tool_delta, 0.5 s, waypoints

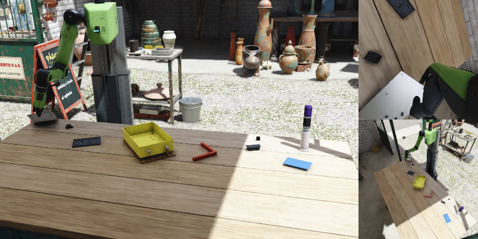R -831 714 2007, -39 78 49, 2 54 -84, 21, tips 17 21 106, 17 72 107, 6 43 74, -10 40 66. Base. Camera 1590, -1 37 93, 100 3 0

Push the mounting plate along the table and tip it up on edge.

R486442491492492509499t500500500i500498500m500500500r500500500 B500500500
